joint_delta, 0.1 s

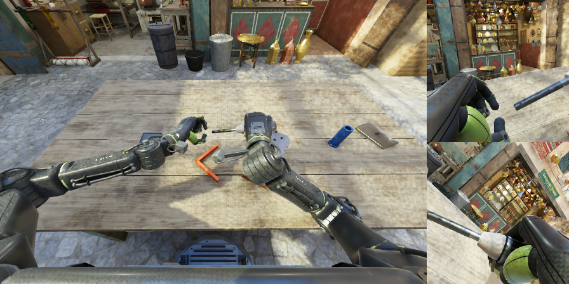R joints 32 24 -50 137 -25 -99 42, 467 -128 197, 59 -22 -78, 80 2 60, 0, tips 15 41 122, 21 47 124, 5 48 122, -12 47 122, -27 88 110. L joints 55 48 -77 123 -4 -38 107, 490 26 156, 34 -67 -66, -87 5 -49, 5, tips 17 -32 107, 18 -61 108, 7 -43 74, -10 -40 66, -22 -39 60. Torso joints 362. Base. Head 0 50. Camera 99 1 566, 64 0 -77, 0 -100 0

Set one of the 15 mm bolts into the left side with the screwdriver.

R519526508509533512461500t509523490i497477486m500499499l500500500 L539496465494547497451499t500500500i500499500m500500500r500500500l500500500 B500500500
